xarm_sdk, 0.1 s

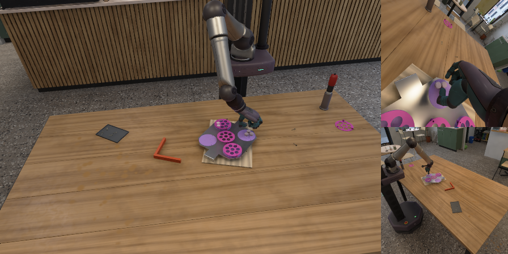R 482 -54 58, -1 -1 -100, 20 98 -1, 17, tips 17 24 106, 17 70 108, 7 44 74, -10 40 66, -21 39 59. Base. Camera 1454 -401 877, -78 5 -62, 10 99 -4
arm.set_servo_cartesian([481.9, -54.1, 58.2, -179.5, -0.4, 168.7])
arm.set_gripper_position(152)
arm.move_thumb(17.2, 24.5, 106.4)
arm.move_index(17.0, 69.8, 107.8)
arm.move_middle(6.6, 43.5, 73.7)
arm.move_ring(-10.0, 40.3, 66.0)
arm.move_little(-21.1, 38.6, 59.2)
base.move(0.0, 0.0, 0.0)

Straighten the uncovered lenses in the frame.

arm.set_servo_cartesian([480.2, -53.3, 58.7, -180.1, -0.2, 172.6])
arm.set_gripper_position(151)
arm.move_thumb(17.2, 24.3, 106.4)
arm.move_index(17.0, 69.5, 108.2)
arm.move_middle(6.6, 43.5, 73.8)
arm.move_ring(-10.0, 40.5, 66.0)
arm.move_little(-20.9, 38.6, 59.3)
base.move(0.0, 0.1, 0.0)
